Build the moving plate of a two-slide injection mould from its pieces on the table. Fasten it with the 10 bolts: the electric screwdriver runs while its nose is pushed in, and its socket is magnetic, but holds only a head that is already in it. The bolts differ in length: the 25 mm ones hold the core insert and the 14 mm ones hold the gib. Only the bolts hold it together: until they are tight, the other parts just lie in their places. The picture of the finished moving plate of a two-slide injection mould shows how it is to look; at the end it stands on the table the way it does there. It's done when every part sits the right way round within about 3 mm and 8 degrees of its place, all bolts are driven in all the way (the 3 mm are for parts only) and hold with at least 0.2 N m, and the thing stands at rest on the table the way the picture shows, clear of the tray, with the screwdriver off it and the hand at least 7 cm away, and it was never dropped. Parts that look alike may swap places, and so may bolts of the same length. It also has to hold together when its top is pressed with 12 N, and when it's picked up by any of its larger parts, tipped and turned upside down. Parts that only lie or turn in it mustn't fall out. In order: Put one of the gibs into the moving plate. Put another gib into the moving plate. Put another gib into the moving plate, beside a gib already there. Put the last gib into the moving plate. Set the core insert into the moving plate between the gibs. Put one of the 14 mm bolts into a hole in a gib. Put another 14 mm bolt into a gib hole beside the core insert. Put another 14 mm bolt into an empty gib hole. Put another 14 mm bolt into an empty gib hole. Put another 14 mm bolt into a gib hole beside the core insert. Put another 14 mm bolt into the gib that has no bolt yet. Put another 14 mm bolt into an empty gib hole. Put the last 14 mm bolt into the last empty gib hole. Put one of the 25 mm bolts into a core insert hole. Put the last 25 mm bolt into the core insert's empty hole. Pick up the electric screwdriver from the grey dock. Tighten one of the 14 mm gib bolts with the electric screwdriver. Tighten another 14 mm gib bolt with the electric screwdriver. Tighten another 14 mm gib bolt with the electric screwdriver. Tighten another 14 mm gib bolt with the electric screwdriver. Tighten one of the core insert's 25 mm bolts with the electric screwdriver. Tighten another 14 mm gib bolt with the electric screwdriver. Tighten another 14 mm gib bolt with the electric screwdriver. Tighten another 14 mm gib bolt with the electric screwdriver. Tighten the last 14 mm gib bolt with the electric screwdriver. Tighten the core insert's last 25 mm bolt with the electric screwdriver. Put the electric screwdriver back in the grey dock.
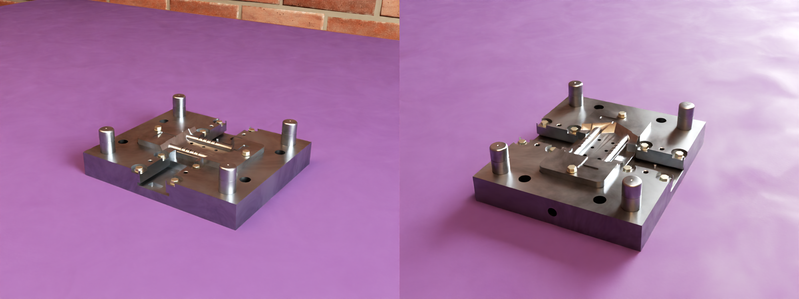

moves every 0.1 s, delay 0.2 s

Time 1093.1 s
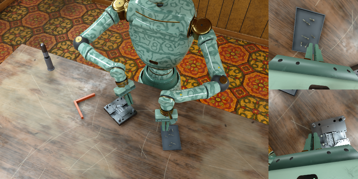C550 R487805475529588463422500438006e418749543 L535808433501598479400500498007e602755471

R500505500 L501509500
R501505500 L500509501
R500504501 L500507501
R500503501 L500505501499499500500
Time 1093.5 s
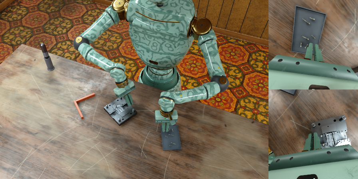C550 R487806475530588463422500438006e418750543 L535811434501598479400500498007e602756472

L500503501
R501501500
L501500500
hold
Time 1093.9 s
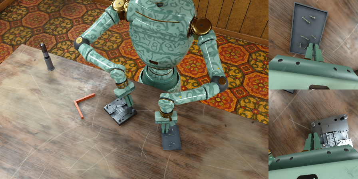C550 R487808475529588463422500438006e418751543 L535814434501598479400500497007e602758472

R500500501 L500500500
L500500500500500500493
hold
hold
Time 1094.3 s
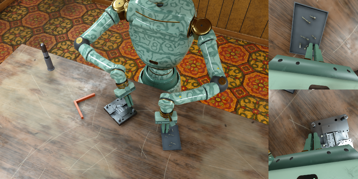C550 R487808475529588463422500438006e418751543 L535814434501598479400500497007e602758472

R500500500
hold
hold
hold
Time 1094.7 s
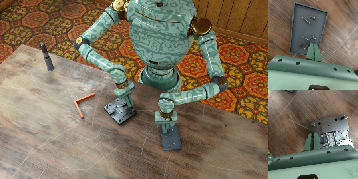C550 R487808475529588463422500438006e418751543 L535814434501598479400500497001e602758472

hold
R500500501
hold
R500501500
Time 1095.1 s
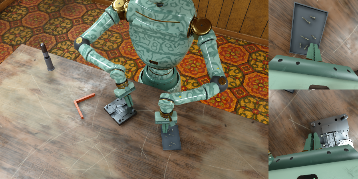C550 R487808475529588463422500438006e418751543 L535814434501598479400500497001e602758472

hold
hold
hold
hold
hold
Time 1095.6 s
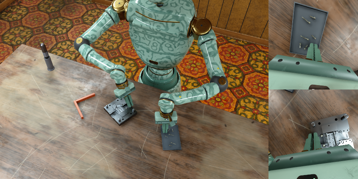C550 R487809475529588463422500438006e418751543 L535814434501598479400500497001e602758472

hold
hold
hold
hold
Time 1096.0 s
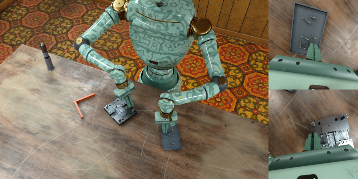C550 R487809475529588463422500438006e418751543 L535814434501598479400500497001e602758472

hold
hold
hold
hold
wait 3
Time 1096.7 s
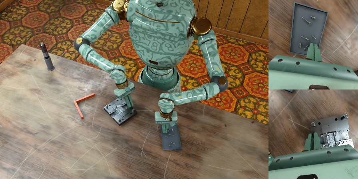C550 R487809475529588463422500438006e418751543 L535814434501598479400500497001e602758472

hold
hold
hold
hold
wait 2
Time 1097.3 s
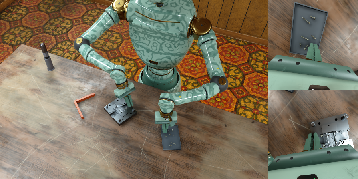C550 R487809475529588463422500438006e418751543 L535814434501598479400500497001e602758472

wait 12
L500498500
R500501501 L500494500
R500502501 L500487500
R500502500 L500480502501500501500
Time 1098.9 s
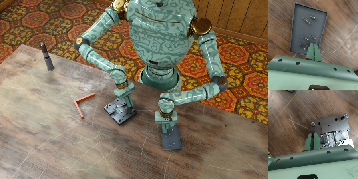C550 R487809475529588463422500438006e418751543 L535813434501598479400500497001e602758472

L498476505503498504500
R501500500500500500514 L496475510506495508500
R500500500500500500505 L495482519513489514500
L493490527519485520500
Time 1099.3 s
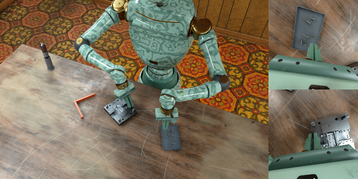C550 R487809475530588463422500438006e419751544 L534805435497598481400496495001e603754471

R500499501 L491496532524483522500
L490498535527482523500
R500497500 L490497536529482522500
R501493500 L491496535531483520500
